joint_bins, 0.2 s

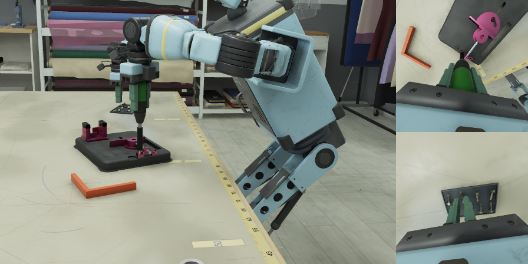R joints 120 60 -97 95 88 -81 51, 535 -373 47, 0 -1 -100, -26 -96 1, 11. L joints 133 59 -91 109 -82 97 3, 487 310 182, 0 0 -100, -73 -68 0, 36. Torso joints 340. Base. Camera 567 1636 488, -18 -94 -28, -98 18 4

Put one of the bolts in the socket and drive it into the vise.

128 128 128 128 128 128 128 25 126 128 128 128 126 126 128 0 128 128 128 128
